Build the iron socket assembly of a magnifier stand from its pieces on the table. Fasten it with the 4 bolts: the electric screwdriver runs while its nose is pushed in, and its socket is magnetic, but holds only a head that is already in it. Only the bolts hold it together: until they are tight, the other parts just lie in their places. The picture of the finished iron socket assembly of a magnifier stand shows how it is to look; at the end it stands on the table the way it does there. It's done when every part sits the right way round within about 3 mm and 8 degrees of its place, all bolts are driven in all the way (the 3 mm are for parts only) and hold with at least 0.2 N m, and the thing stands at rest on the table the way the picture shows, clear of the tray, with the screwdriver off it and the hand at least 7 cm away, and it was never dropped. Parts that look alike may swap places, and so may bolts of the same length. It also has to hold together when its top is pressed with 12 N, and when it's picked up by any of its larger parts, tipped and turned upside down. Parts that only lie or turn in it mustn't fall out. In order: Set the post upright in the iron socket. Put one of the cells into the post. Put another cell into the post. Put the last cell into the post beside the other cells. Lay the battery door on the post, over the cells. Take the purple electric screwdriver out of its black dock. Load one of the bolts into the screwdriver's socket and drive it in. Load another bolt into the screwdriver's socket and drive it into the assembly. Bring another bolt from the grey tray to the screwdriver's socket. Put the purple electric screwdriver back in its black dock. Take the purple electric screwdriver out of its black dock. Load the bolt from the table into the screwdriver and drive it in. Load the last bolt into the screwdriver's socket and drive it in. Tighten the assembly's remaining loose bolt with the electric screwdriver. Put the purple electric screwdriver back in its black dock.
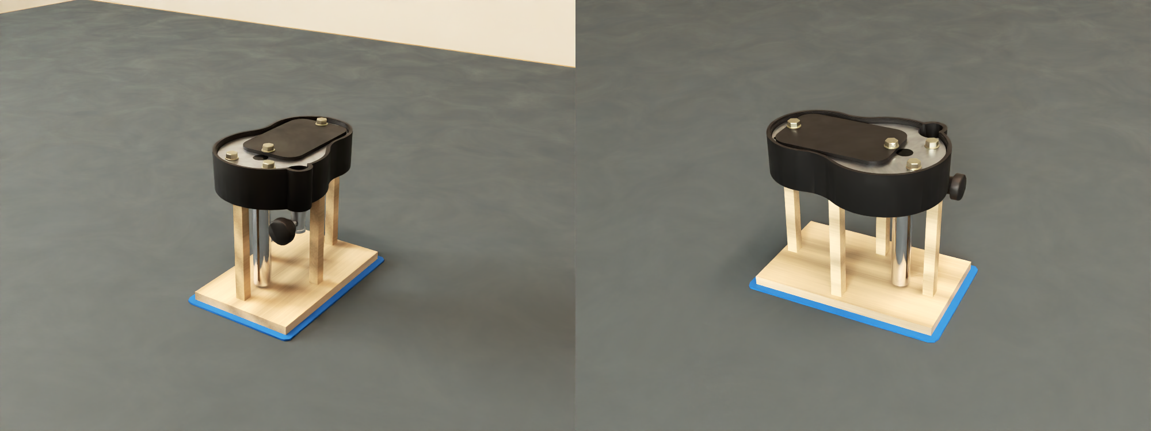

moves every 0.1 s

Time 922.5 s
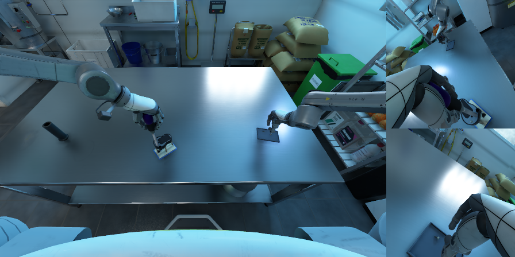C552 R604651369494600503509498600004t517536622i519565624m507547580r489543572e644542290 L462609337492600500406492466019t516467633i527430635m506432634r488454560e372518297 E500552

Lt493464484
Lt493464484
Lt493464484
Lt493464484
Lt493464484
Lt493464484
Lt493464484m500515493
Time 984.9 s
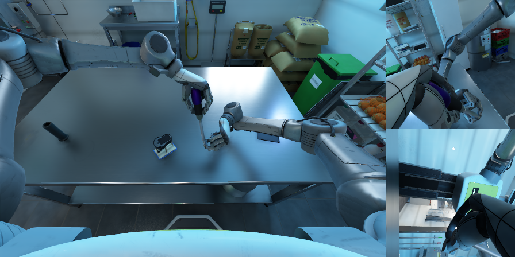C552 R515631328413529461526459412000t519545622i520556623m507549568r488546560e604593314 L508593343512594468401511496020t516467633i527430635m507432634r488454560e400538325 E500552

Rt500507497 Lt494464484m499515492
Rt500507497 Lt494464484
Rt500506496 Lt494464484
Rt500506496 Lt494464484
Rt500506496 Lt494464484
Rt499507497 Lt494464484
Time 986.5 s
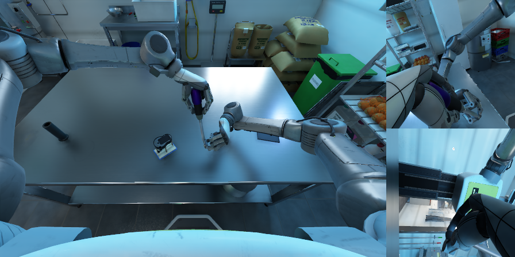C552 R515631328413529461526459412000t519545622i520556622m507549568r488546560e604593314 L508593343512594468401511496020t516467633i527430635m508432634r488454560e400538325 E500552

Rt499507497 Lt494464484
Rt500507497 Lt494464484
Rt500506497 Lt494464484
Rt500506497 Lt494464484
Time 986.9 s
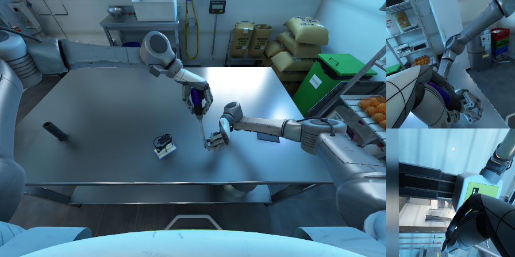C552 R515631328413529461526459412000t519545622i520556623m507549568r488546560e604593314 L508593343512594468401511496020t516467633i527430635m508432634r488454560e400538325 E500552

Rt500506497i501497499 Lt494464484
Rt500506497 Lt494464484
Rt500506497 Lt494464484
Rt499506497 Lt494464484
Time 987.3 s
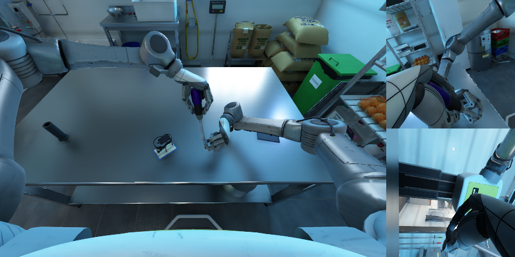C552 R515631328413529461526459412000t519546621i520557623m507549568r488546560e604593314 L508593343512594468401511496020t516467633i527430635m508432634r488454560e400538325 E500552

Rt499504499i500497499m500500501r501500501 Lt494464484
Rt500502500i500496498m500499502r501500502 Lt494464484
Rm500499503r500499503 Lt494464484
Rt500503499 Lt494464484
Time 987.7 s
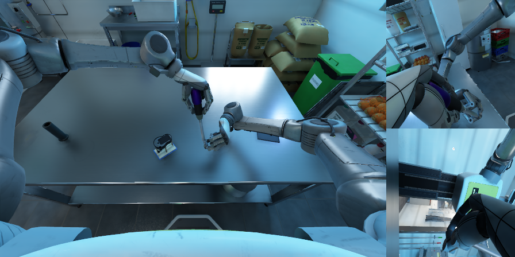C552 R515631328413529461526459412000t519546621i520557624m507547570r489546562e604593314 L508593343512594468401511496020t516467633i527430635m508432634r488454560e400538325 E500552

Rt500503499m500500502r500499502 Lt494464484
Rt500503499 Lt494464484
Rt500503499 Lt494464484
Rt500503499m500500501 Lt494464484
Rt500503499 Lt494464484
Rt500503499 Lt494464484
Rt500503499 Lt494464484
Rt500503499 Lt494464484
Rt500503499 Lt494464484
Rt500503499 Lt494464484m499516492
Rt500503499 Lt494464484
Rt500503499 Lt494464484
Rt500503499 Lt494464484
Rt500503499 Lt494464484
Rt500503499 Lt494464484
Rt500503499 Lt494464484
Rt500503499 Lt494464484
Rt500503499 Lt494464484
Rt500503499 L500501498t494464484
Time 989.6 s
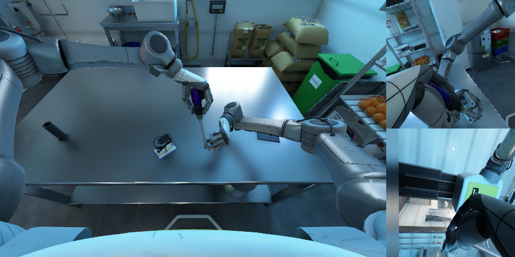C552 R515631328413529461526459412000t519546621i519557624m507547572r489545564e604593314 L508593343512594468401511496020t516467633i527430635m508432634r488454560e400538325 E500552

Rt500503499 L500503497501501500500t494464484
Rt500503499 L501506496t494464484
Rt500503499 L501507496t494464484
Rt500503499 L501507496t494464484
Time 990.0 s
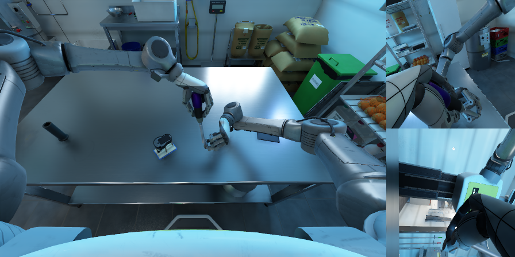C552 R515631328413529461526459412000t519546621i519557624m507547572r489545564e604593314 L508596342511594469401511497020t516467633i527430635m508432634r488454560e400539325 E500552

Rt500503499 L501505496t494464484
Rt500503499 L501504497t494464484
Rt500503499 L501503497t494464484
Rt500503499i501495498 Lt494464484
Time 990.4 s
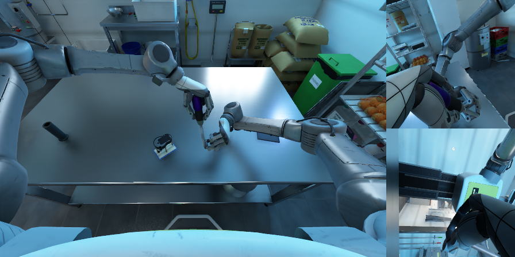C552 R515631328413529461526459412000t519546621i519557624m507547572r489545564e604593314 L509598341511594469401511497020t516467633i527430635m508432634r488454560e400541325 E500552

Rt500503499 L500500497501501500500t494464484
Rt500503499 L500500497t494464484
Rt500504499 L500500497t494464484
L500500499500503499500t495464484
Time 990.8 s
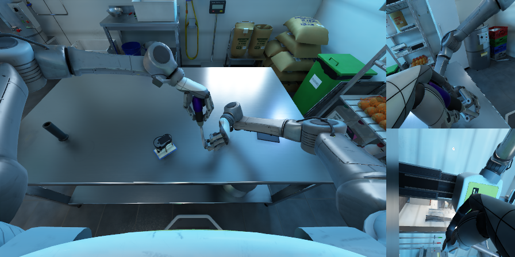C552 R515631328413529461526459412000t519546622i520557624m507547572r489545564e604593314 L509599340511595470401511498020t516467633i527430635m508432634r488454560e400541325 E500552

R500498499t500504499 L499499500501506497500t495464484
Rt500504499i501495497 L499499499502507497500t495464484
Rt500504499 Lt495464484
Rt500504499 L501499498499497501500t495464484
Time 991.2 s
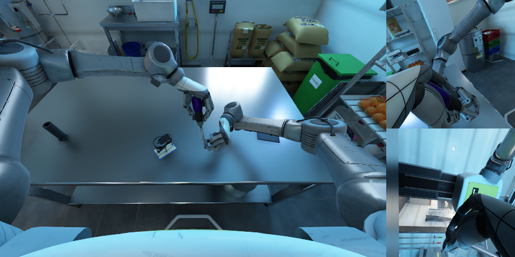C552 R515631328413529461526459412000t519547622i520557624m507547572r489545564e604593314 L509599341512595470401514505020t516467633i527430635m508432634r488454560e401544326 E500552

Rt500504499 L501499499498490504500t495464484
L500499499498487505500t495464484
L499499499498486505500t495464484i496518493
L499499499498486505500t495464484
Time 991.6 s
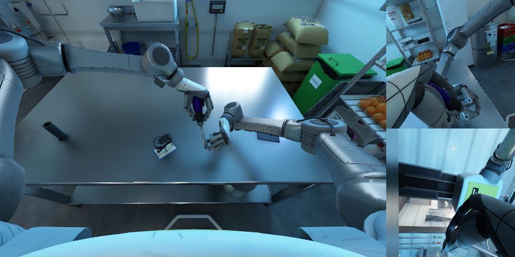C552 R515631328413529461526459412000t519547622i520557624m507547572r489545564e604593314 L509599341511594468401507485020t516467633i526430635m508432634r488454560e400538325 E500552

L500498499499489504500t495464484
L500498499501499500500t495464484
L500499499502509497500t495464484
L500499499503513495500t495464484
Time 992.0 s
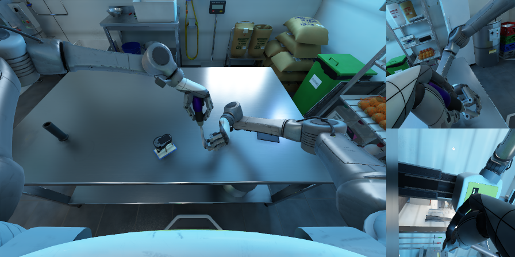C552 R515631328413529461526459412000t519547622i520557624m507547572r489545564e604593314 L509599341511594469401507488020t516467633i526430635m508432634r488454560e400536325 E500552

L500499498503514494500t495464484
L500499499503514495500t495464484
L500499499503514495500t495464484
L500499498503514495500t495464484
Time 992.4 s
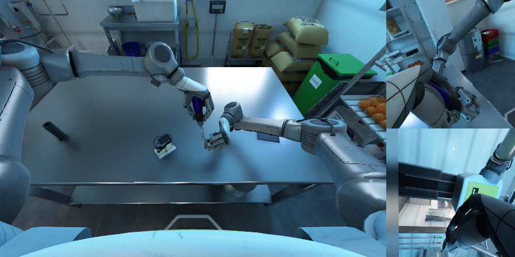C552 R515631328413529461526459412000t519547622i520557624m507547572r489545564e604593314 L509599341512595471402515510020t516467633i526430635m508432634r488454560e401544326 E500552

L500499497502511496500t495464484
L500499498500501499500t495464484
Rt500503499 L500499498498491503500t495464484
L500499498498487505500t495464484
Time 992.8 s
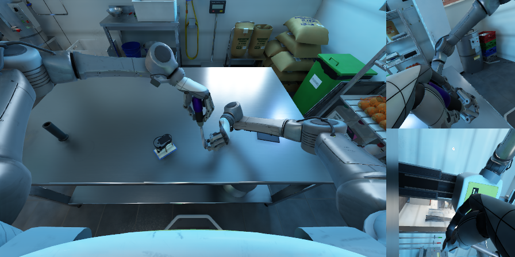C552 R515631328413529461526459412000t519547622i520557624m507547572r489545564e604593314 L509599340512595470402516510020t516467633i526430635m508432634r488454560e401545326 E500552

Rt500504499 L499499498498487505500t495464484m498516492
L499499499499492503500t495464484
Lt495464484
L501500499t495464484
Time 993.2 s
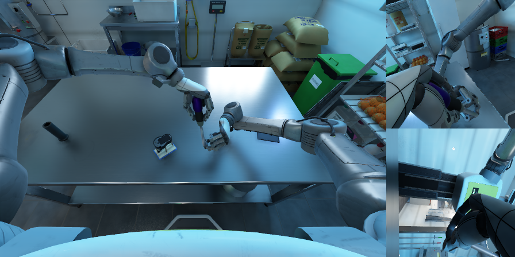C552 R515631328413529461526459412000t519547622i520557624m507547572r489545564e604593314 L509599341511595469401511497020t516467633i526430635m506433634r488454560e400541325 E500552

Lt495464484
L500499499t495464484
Lt494464484
Lt494464484
Lt494464484
Lt494464484
Lt494464484
Lt494464484
Lt494464484
Lt494464484
Lt494464484
R500500499 Lt494464484
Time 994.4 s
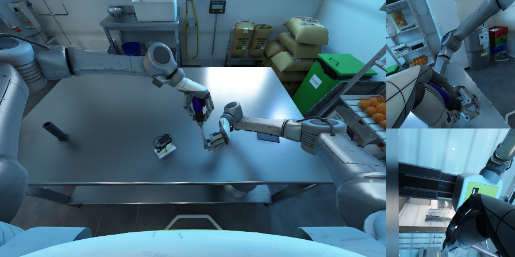C552 R515631328413529461526459412000t519547622i520557624m507547572r489545564e604593314 L509599341511595469401511498020t516467633i526430635m506433634r488454560e400541325 E500552

R500501498m500500499r500500499 Lt494464484
R500501498t500503499 Lt494464484
R500502498t500502499i500495497 Lt493464484
R501502498 Lt493464484
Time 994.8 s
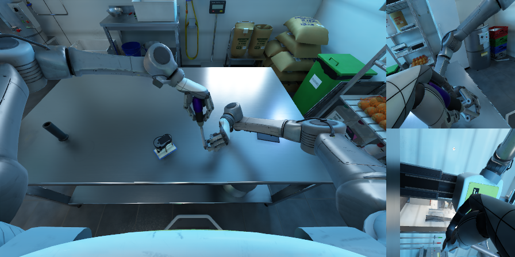C552 R515632328413529461526459412000t519547622i520557624m507547571r489545563e604594314 L509599341511595470401511498020t516467633i526430635m506433634r488454560e400541325 E500552

R501502497i501496498m500500501r500500501 Lt493464484
R501501497t500502500i501496498 Lt493464484
Rm500500502r500500502 Lt493464484
Lt493464484
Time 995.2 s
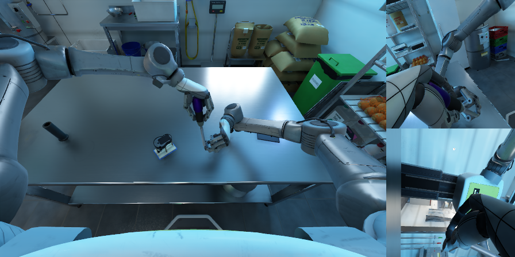C552 R515633327413529461526459412000t519547622i520557624m507547572r489545564e604594313 L509599341511595470401511497020t516467633i526430635m506433634r488454560e400541325 E500552

Rm500500502 Lt493464484
Lt493464484
Rr500500501 Lt493464484
Lt493464484
Rt500501499 Lt493464484
Lt493464484
Lt493464484
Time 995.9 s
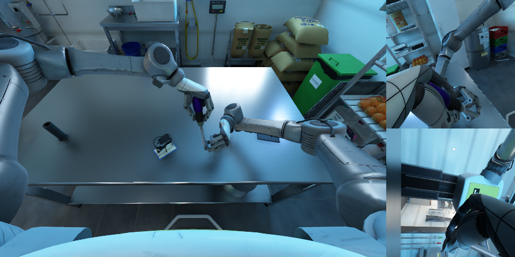C552 R515633327413529461526459412000t519546622i520557624m507547574r489545566e605594313 L509599341511595470401511497020t516467633i526430635m506433634r488454560e400541325 E500552

Lt493464484
Rt500502500 Lt493464484
Lt493464484
Lt493464484
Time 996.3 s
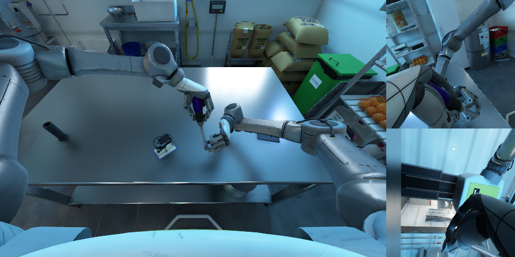C552 R515633327413529461526459412000t519546622i520557624m507547574r489545566e605594313 L509599341511595470401511497020t516467633i526430635m506433634r488454560e400541325 E500552

Lt493464484
Lt493464484
Lt493464484
Lt493464484
Lt493464484
Lt493464484
Lt493464484
Lt493464484
Lt493464484
Lt493464484
Lt493464484
Lt493464484i498518494
Lt493464484
Lt493464484
Lt493464484
